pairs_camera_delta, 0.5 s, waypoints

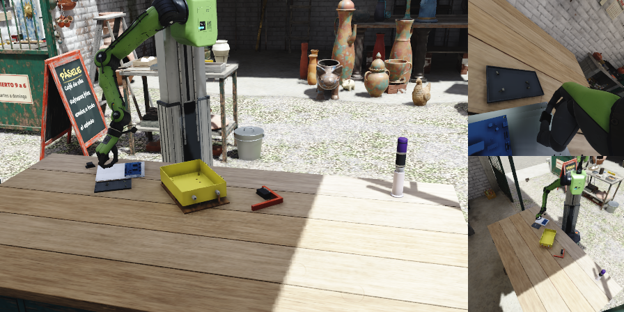R -542 47 2082, -1 89 45, -60 35 -72, 8, tips 18 31 107, 19 61 108, 7 45 63, -10 43 56. Base. Camera 1590, -3 -93 -37

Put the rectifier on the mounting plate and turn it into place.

position x=+41 y=-13 z=-20 rotation rx=-3.3 ry=+28.3 rz=+17.0 grip=-8 thumb thumb_x=+1 thumb_y=+9 thumb_z=-4 index index_x=+1 index_y=-10 index_z=-5 middle middle_x=+0 middle_y=+0 middle_z=+0 ring ring_x=+0 ring_y=+0 ring_z=+0 | base forward=+0 left=+0 turn_left=+0.0
